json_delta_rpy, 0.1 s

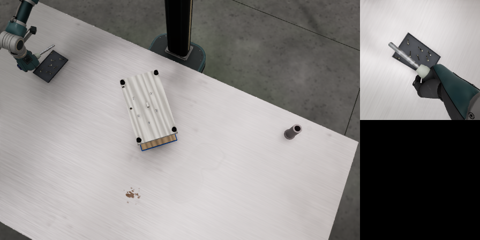R 567 -463 48, -11 -68 -73, 18 71 -68, 0, tips 35 64 102, 20 37 68, 6 36 68, -9 32 64, -21 30 62. Base. Camera 885 477 1310, -28 -13 -95, -44 90 1

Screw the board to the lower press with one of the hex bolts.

{"arm": {"position": {"x": -11.3, "y": -7.0, "z": 2.1}, "rotation": {"roll": -3.6, "pitch": 2.0, "yaw": -7.0}}}
